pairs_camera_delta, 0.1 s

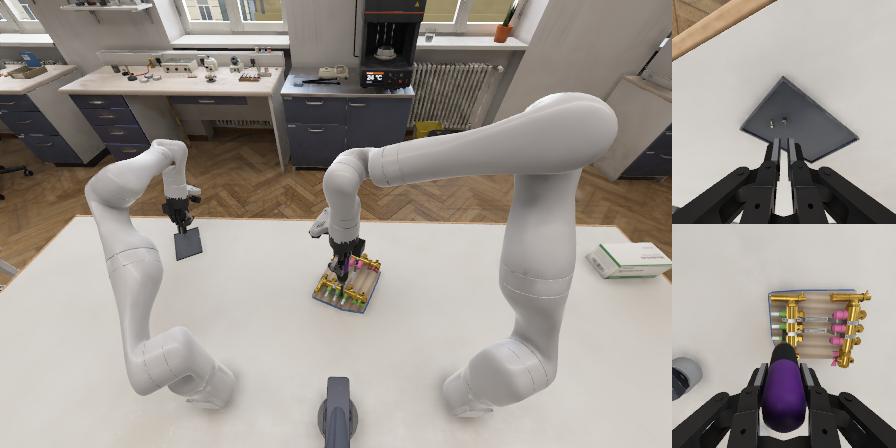R 19 114 729, 0 68 73, 44 -66 61, 35. L -617 16 1030, -15 87 46, 91 30 -27, 8. Camera 826, 0 -68 -73

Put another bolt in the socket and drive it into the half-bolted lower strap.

R: position x=+0 y=+0 z=+0 grip=-35 | L: position x=+0 y=+0 z=+0 grip=+1
